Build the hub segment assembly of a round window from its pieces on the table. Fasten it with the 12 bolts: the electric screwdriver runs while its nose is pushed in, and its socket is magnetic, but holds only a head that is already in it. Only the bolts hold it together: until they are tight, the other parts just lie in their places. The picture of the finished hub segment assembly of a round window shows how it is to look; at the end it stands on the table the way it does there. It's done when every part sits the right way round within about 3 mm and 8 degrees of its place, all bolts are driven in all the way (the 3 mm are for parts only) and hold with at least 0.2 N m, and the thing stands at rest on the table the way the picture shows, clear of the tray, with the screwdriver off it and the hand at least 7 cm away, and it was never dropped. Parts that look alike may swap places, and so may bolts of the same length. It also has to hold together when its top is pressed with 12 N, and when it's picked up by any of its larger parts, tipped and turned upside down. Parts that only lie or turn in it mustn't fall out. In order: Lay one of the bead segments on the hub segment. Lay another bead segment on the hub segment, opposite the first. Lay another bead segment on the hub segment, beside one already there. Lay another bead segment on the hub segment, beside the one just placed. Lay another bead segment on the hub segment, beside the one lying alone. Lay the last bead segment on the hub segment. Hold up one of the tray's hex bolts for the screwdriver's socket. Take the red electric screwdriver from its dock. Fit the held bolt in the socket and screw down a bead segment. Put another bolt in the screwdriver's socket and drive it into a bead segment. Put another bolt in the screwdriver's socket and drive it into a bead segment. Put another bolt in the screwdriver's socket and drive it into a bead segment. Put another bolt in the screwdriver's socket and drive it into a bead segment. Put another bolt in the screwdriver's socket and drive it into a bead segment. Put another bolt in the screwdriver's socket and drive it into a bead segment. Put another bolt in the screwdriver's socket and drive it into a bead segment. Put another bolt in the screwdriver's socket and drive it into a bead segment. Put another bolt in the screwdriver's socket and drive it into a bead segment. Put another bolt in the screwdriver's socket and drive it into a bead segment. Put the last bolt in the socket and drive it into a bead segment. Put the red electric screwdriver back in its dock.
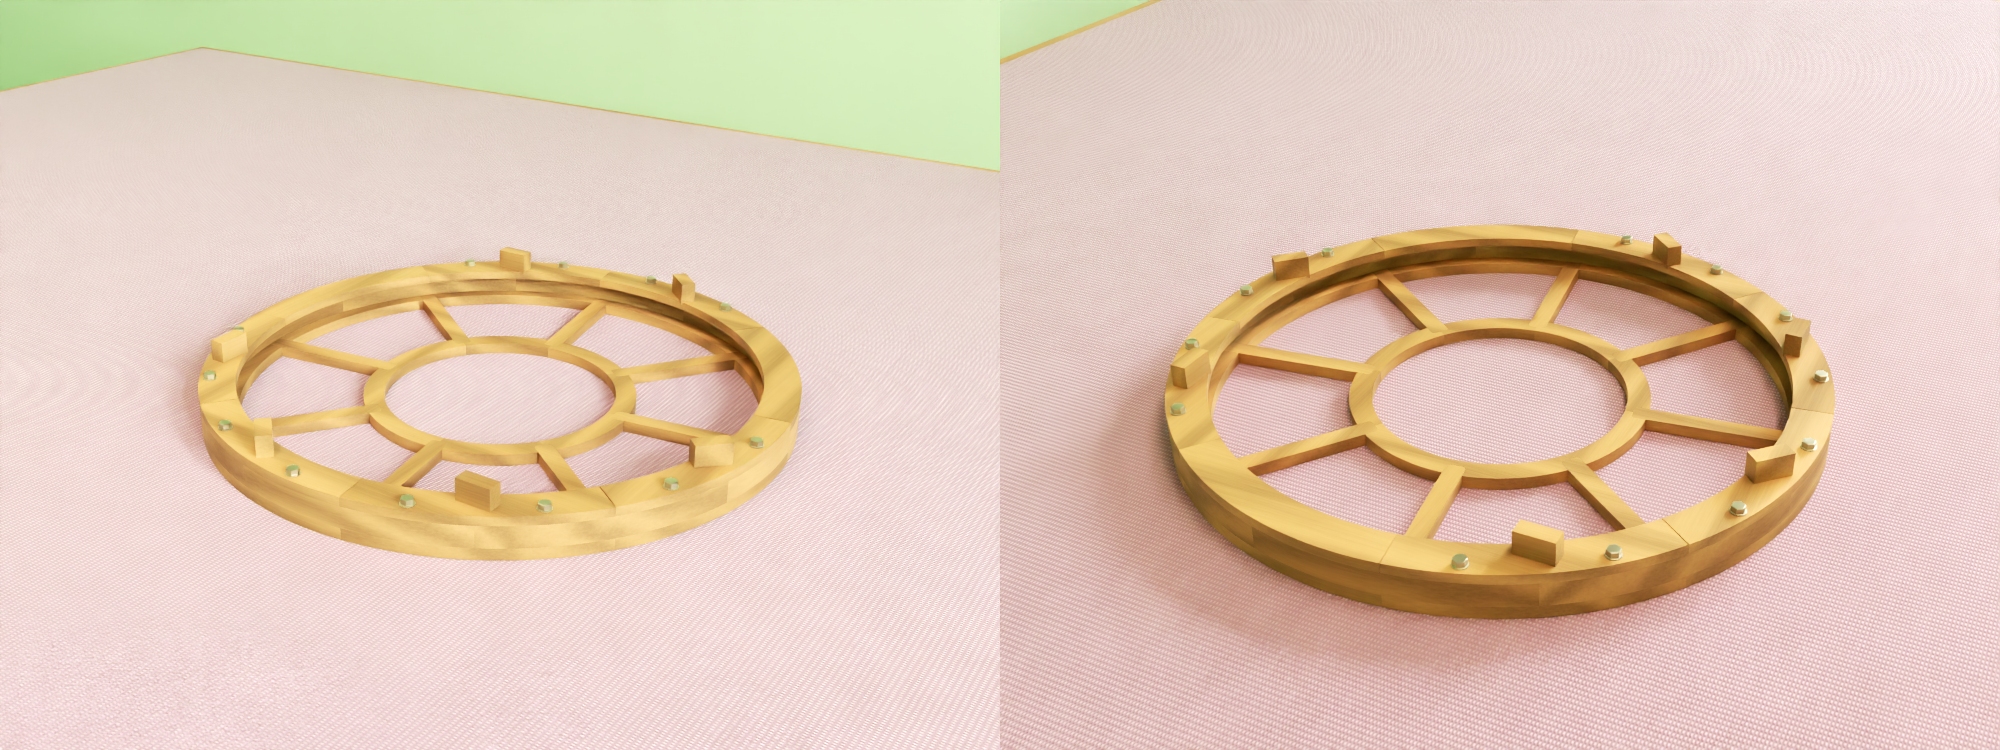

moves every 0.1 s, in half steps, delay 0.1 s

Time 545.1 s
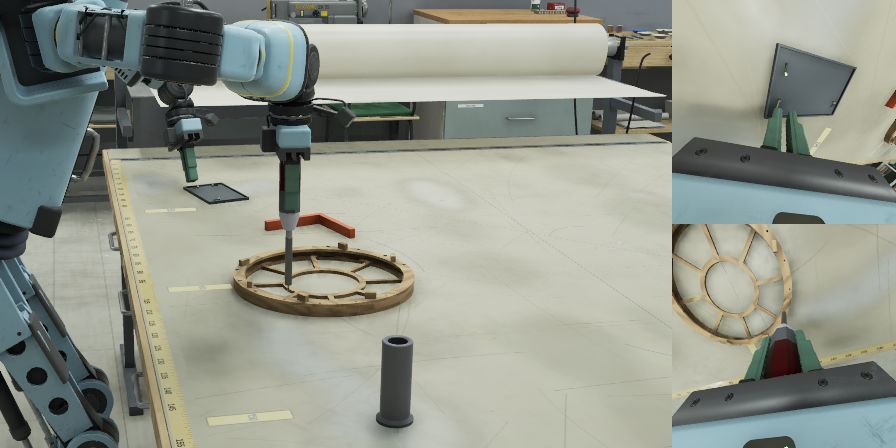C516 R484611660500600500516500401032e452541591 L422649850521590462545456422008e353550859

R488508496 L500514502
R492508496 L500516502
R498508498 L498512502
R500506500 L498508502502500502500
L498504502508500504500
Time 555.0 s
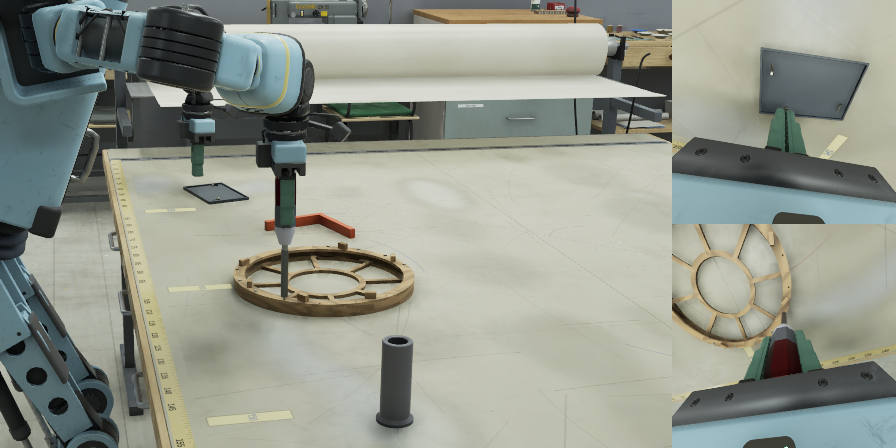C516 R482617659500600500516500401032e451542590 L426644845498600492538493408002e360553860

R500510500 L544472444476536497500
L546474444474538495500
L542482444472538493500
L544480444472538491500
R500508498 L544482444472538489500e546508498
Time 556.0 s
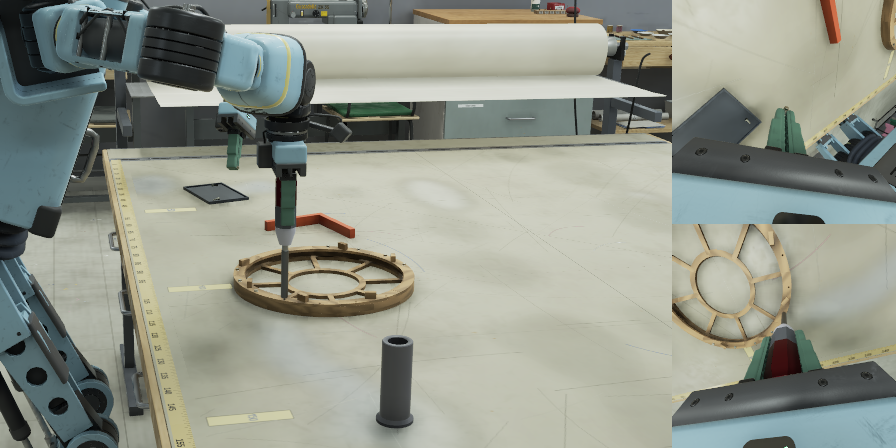C516 R482617659500600500516500401032e452542591 L449634816494585447468448421002e381558859

L538492448471534479500
L540490450471532477500
L540488450471530475500
L542488450471528473500
R500508498 L542488450469526471500
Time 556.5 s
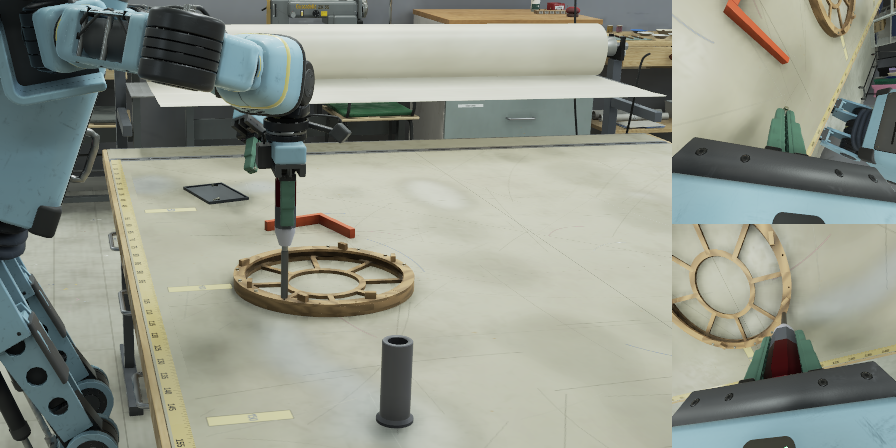C516 R482617659500600500517500401032e452542591 L459631802491569428436441451002e392565855

L540490448469524471500e541528476
L542490448469522471500
L544488446471522469500
R500510500 L544488446471520467500
L544488448469518467500
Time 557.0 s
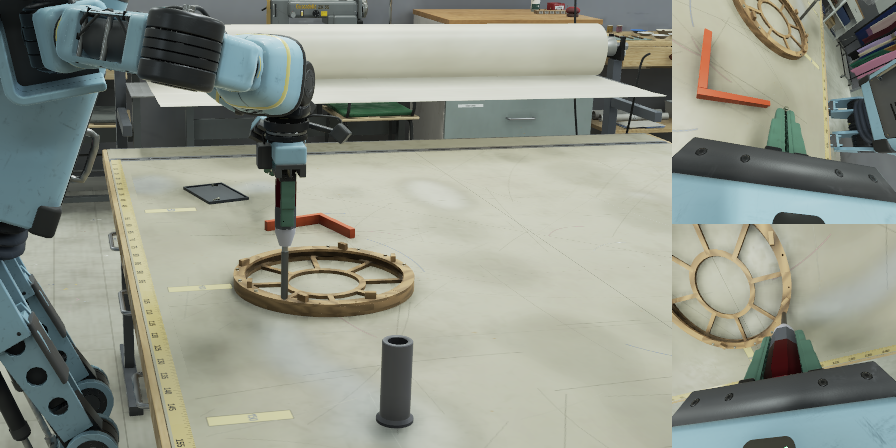C516 R482617659500600500516500401032e452543591 L471628788490549413413453483002e404574847

L544490448469516467500
L544490446471514467500
L542490444473512467500
L540490444473510469500
R500510498 L536492443475508471500
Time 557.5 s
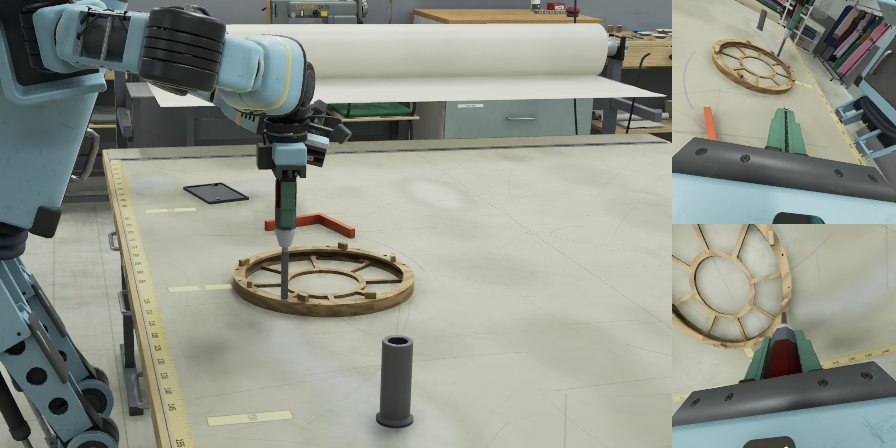C516 R482617659500600500516500401032e452543591 L482625774489527404402480506002e415584835

L532494443477506473500
L524496449485504481500
L514500455492502490500
L508502462496500496500
R498508500 L503502470498500498500
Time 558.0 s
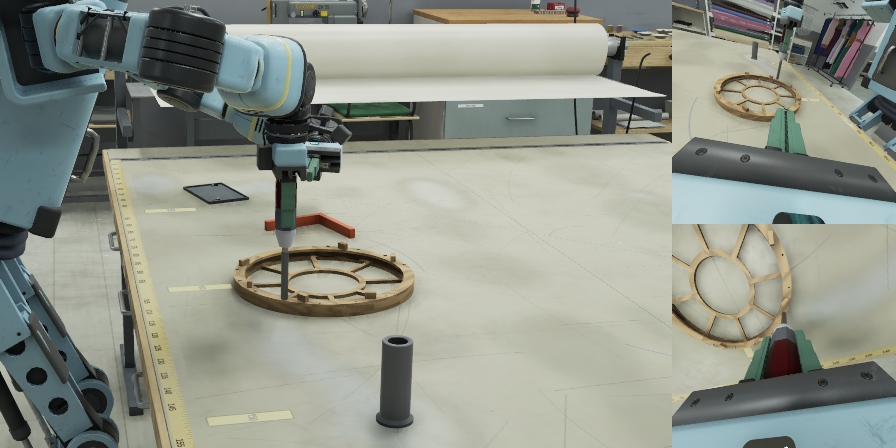C516 R482618659500600500516500401032e452543591 L488624760488515402401499512002e423590822

L503502478
L503502484
R500508498500502500500 L500502490
hold
hold
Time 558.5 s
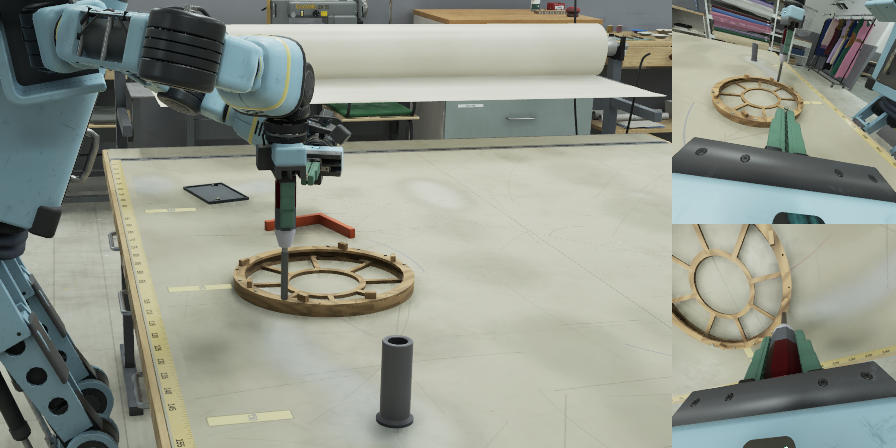C516 R482618659500600500517500401032e452543591 L489624755488514402401500512002e423591820

hold
hold
hold
hold
hold
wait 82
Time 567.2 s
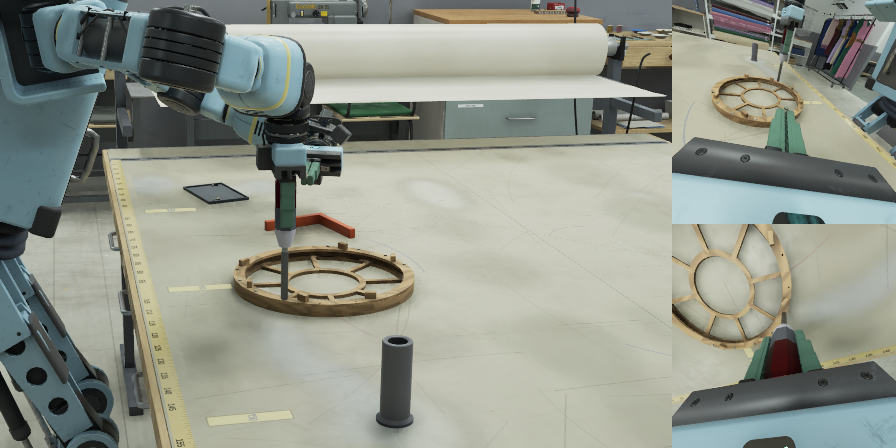C516 R482618659500600500516500401032e452543591 L489624755488514402401500512002e423591820

hold
hold
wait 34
R502506500498500502500
R506502504494500504500
R511498512488500509500
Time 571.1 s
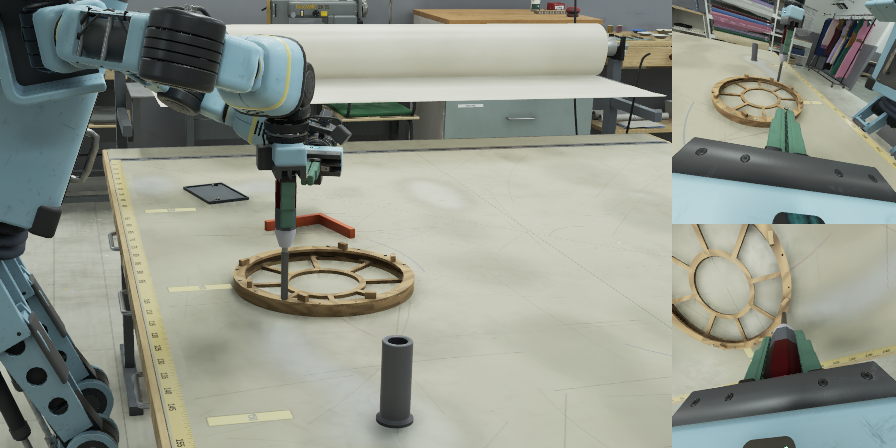C516 R482618659500600500516500401032e452543591 L489624755488514402401500512002e423591820

R519498523479500515500
R525502531473500521500
R527506535471500523500
R527508535471500523500
R525510531475500521500
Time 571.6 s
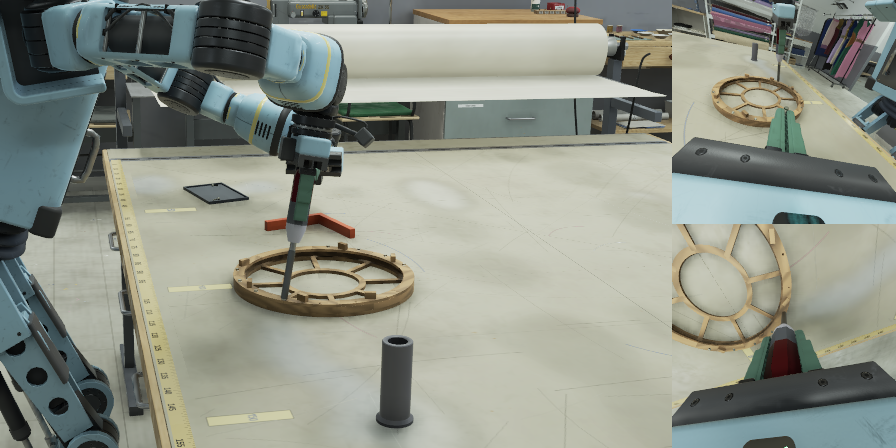C516 R488618665483597480518483403032e468541609 L489624755488514402401500512002e423591820

R523506525479500515500e537502576
R513496515488500507500
R509480516
R509460534504500498500
R510446558506500496500
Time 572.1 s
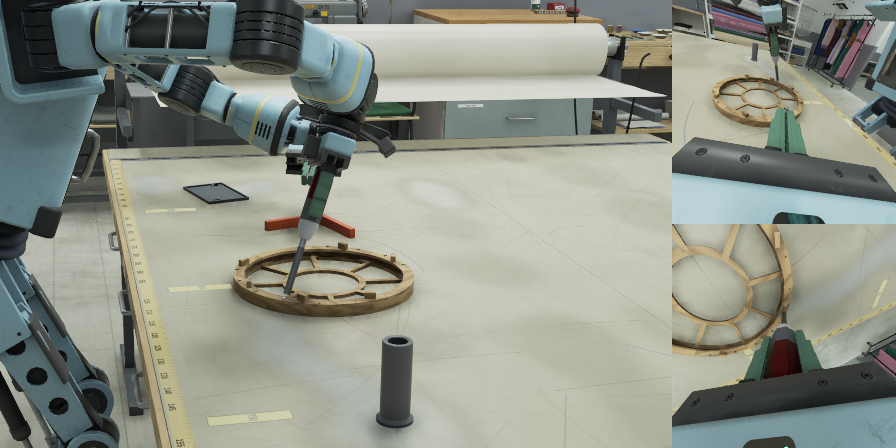C516 R492617671472590466520471407032e476541625 L489624755488514402401500512002e423591820

R505446580508500492500
R500452590510500490500e512474551
R496456596512500491500
R496456598512500491500
R496460598512500491500
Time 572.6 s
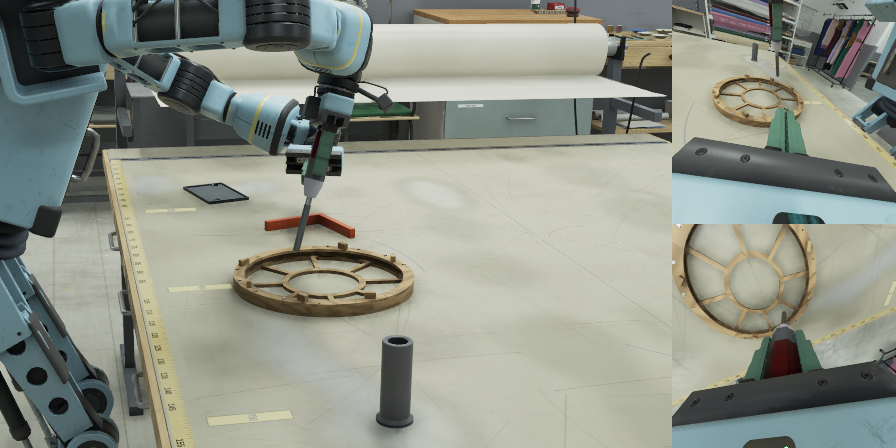C516 R493604692479594474518477404032e479535636 L489624756488514402401500512002e423591820

R494460598514500489500e506478558
R494462598514500489500 L500500500
R496462596514500489500
R496460596512500489500
R496458598512500489500
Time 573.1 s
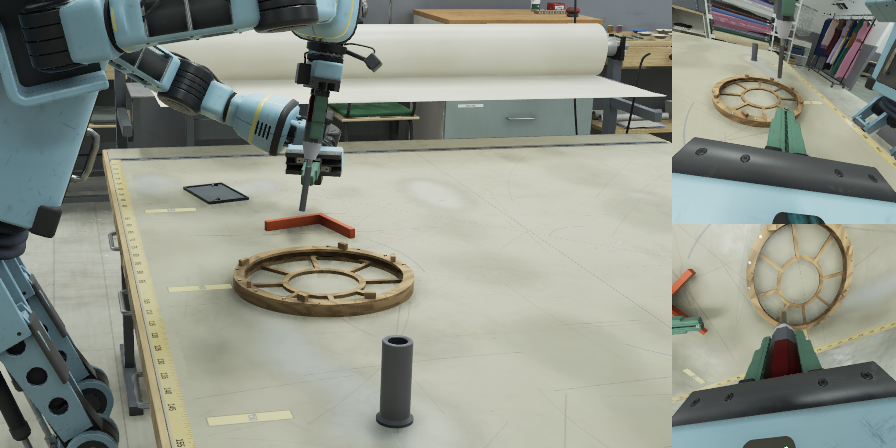C516 R492594718488598485517487402032e481530652 L489624755488514402401500512002e423591820

R496458598514500489500e491478566
R498460596512500491500
R498462592510500492500
R496472584508500492500
R497484570508500494500
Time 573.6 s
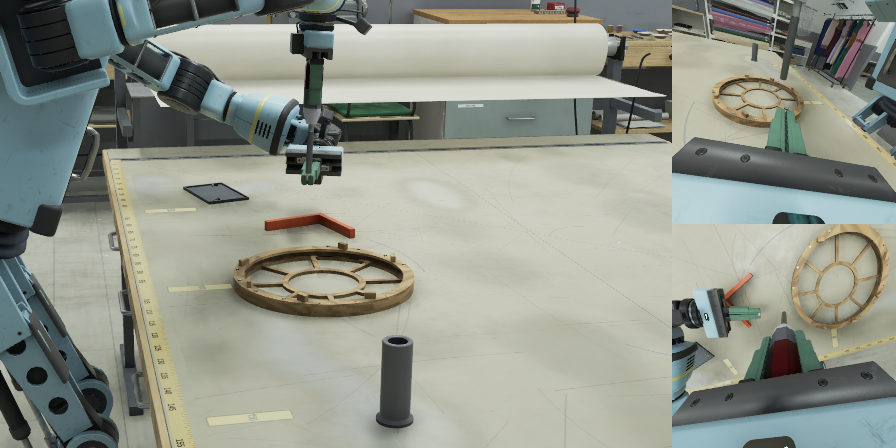C516 R491584744497600496516496401032e478526671 L489624755488514402401500512002e423590819

R496496552506500496500
R499508528
R500510510
hold
R500500500
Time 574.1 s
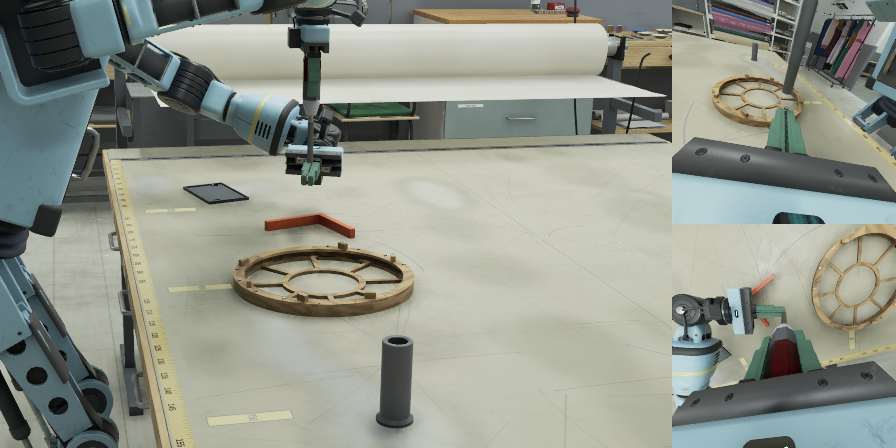C516 R490583756500600500516500401032e476526680 L489624755488514402401500512002e423590819

hold
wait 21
R498500500
R494508498
R490516498
R494518498
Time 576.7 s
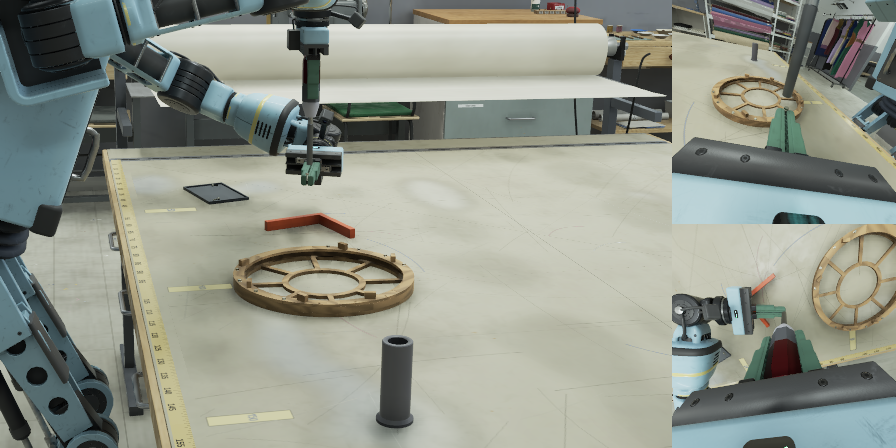C516 R490584756500600500516500401032e476527680 L489624755488514402401500512002e423590819

R498514500
R500510500
R500506502500514500500
R500502500500558500500e498488504
R500500500500598500500
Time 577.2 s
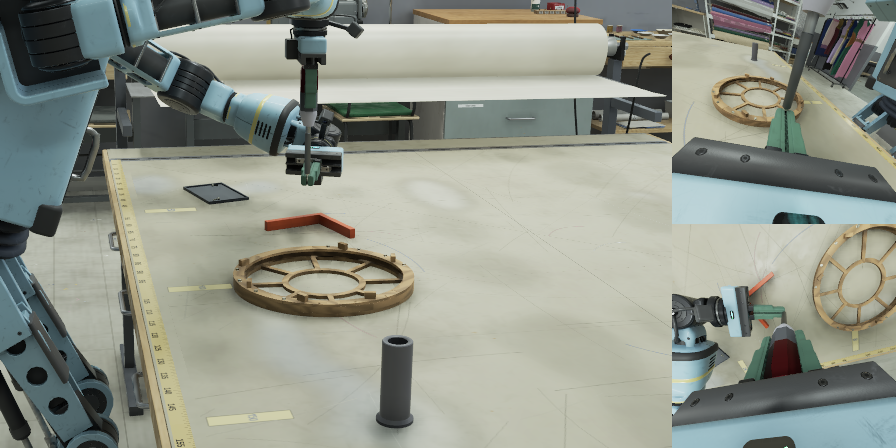C516 R489588756500600500512500401032e476529680 L489624755488514402401500512002e423590819

R500500500500614500500
R498496502500616498500
R498500500500618500500e494480504
R498500500500590500500
R500498500500502500500
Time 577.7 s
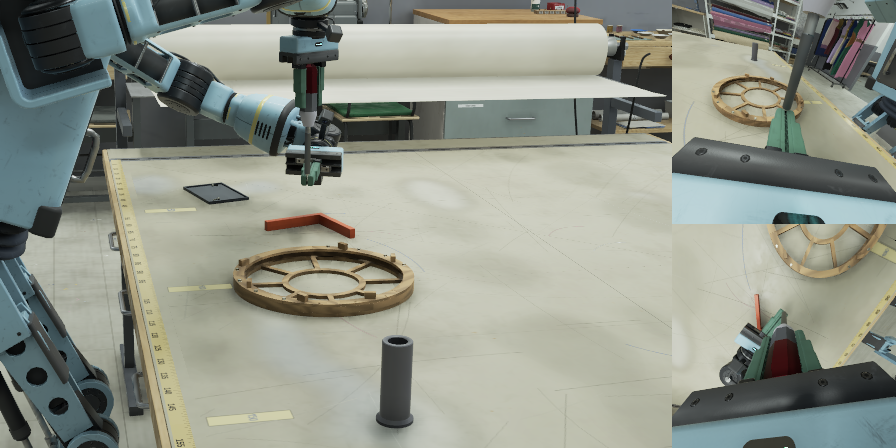C516 R489589756500600500423500436032e475524681 L489624755488514402401500512002e423591820

R500496500500420500500
R502498498502388502500 L500500500
R502498498502384502500
R500498500500382500500e502510498
R498500502500396500500
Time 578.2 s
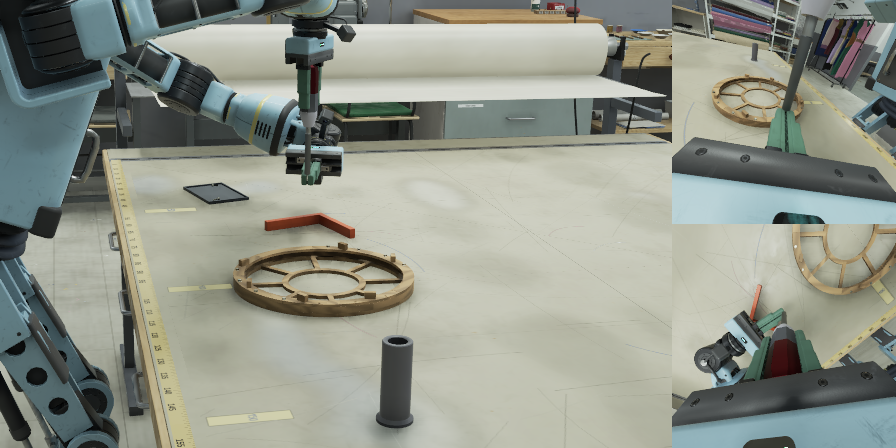C516 R489588755500600500468500405032e476527680 L489624755488514402401500512001e423591820

R498498502500440500500
hold
hold
R498498500500500500500
hold
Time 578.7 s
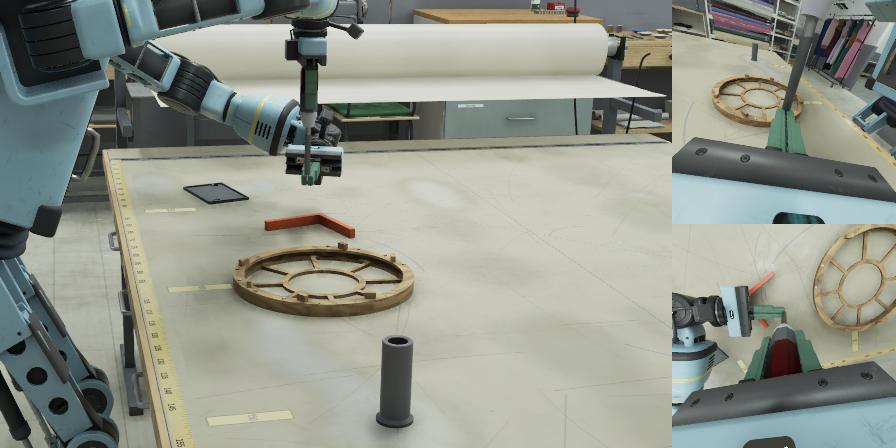C516 R489589756500600500516500401032e476528680 L489624755488514402401500512001e423591820

hold
R500498500
hold
hold
hold
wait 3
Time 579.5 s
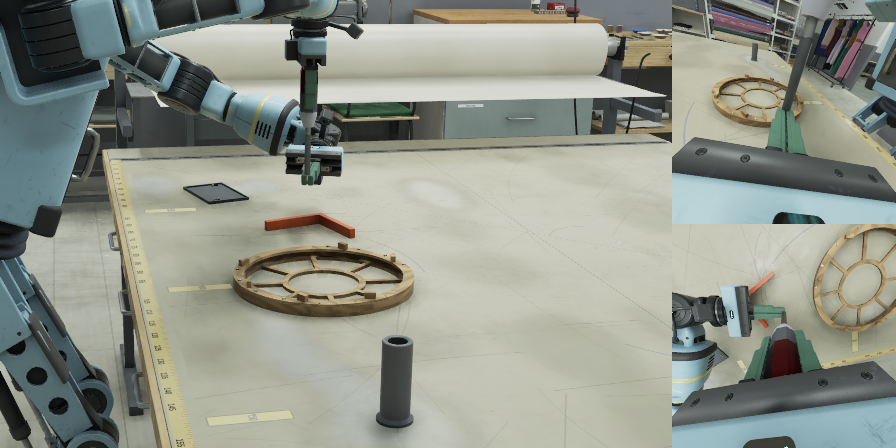C516 R489589756500600500516500401032e476528680 L489624755488514402401500512001e423591820

hold
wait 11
L500502500500500500514
L500502500500500500511
hold
hold
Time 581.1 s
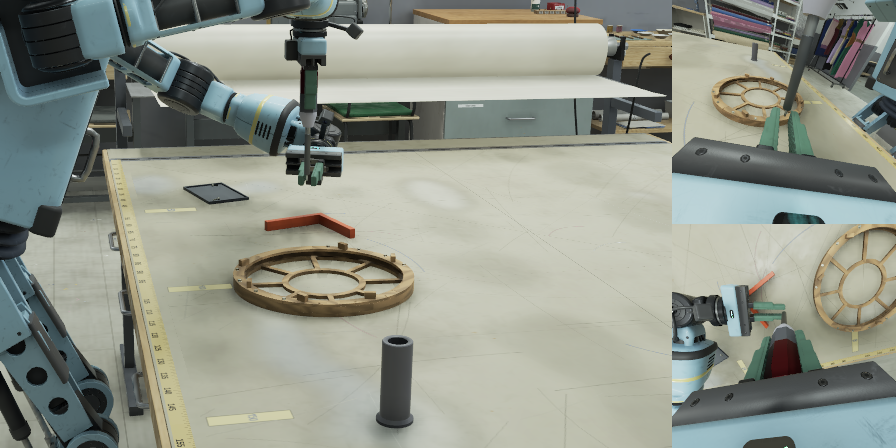C516 R489589756500600500516500401032e476528680 L489624755488514402401500512012e423591819

L500498502
R500494498 L502498510
R500488492 L499496522502500502500
R503480476 L492500540508498508500
R504482454 L480504555517496519496e478476551
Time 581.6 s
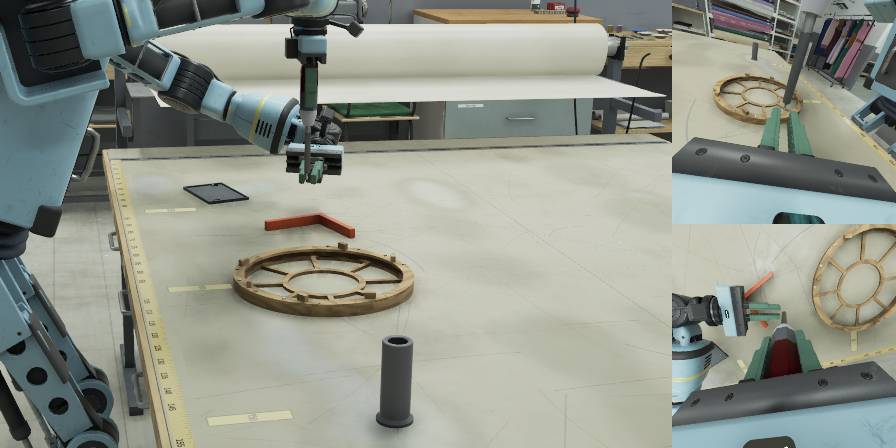C516 R489587755500600500516500401032e476528679 L489624759488515402401498512012e423590820

R507494426 L463510567531490535500
R508510408 L451516570542486546500
R508516402e510498406 L445518568546480550500
R508518402 L445520562546476550500
R510516402 L447518560546474546500
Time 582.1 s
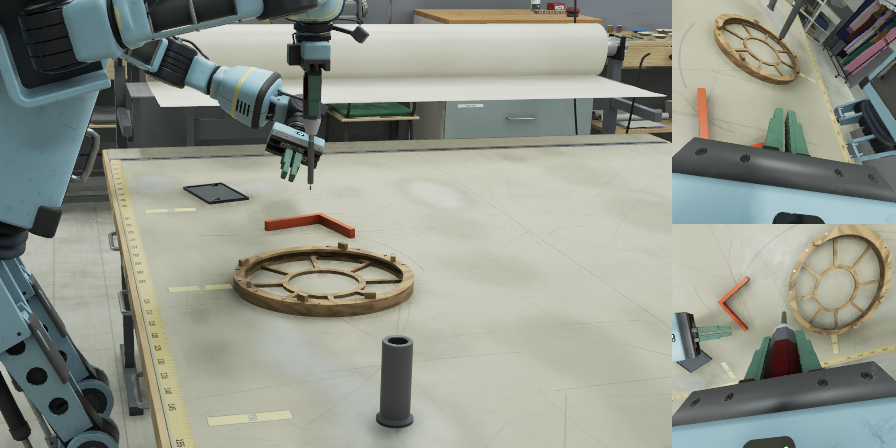C516 R491589733500600500516500401032e480526660 L477628776490543410408462492005e413580838

R508518400 L450516558544470544500
R506516400 L452516558544466542500
R506514402e482504411 L452514558544462540500
R508514402 L452512558544458538500
R508516402 L451514560545456534500
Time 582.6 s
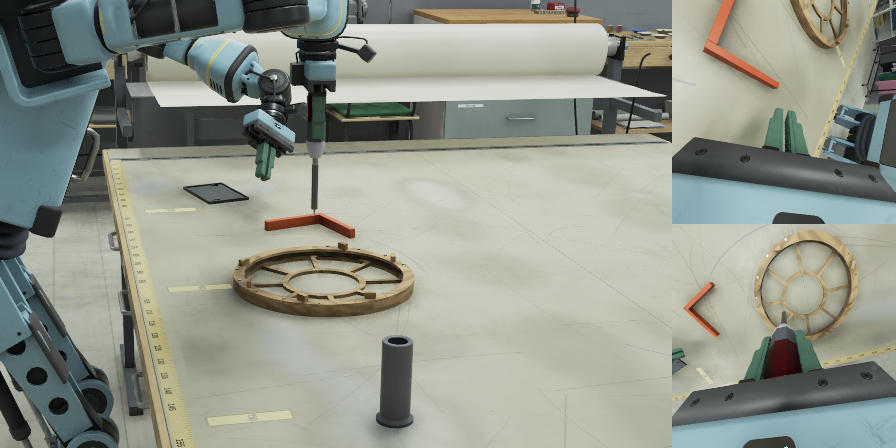C516 R493593707500600500516500401032e478529634 L464632792492573432437444446005e401566851

R506520400 L451516560545454530500
R508516402 L453512560543450526500
R508514402e459510422 L453514562543448522500
R506514402 L451518564541446520500e463474514
R506512402 L449522564541444516500
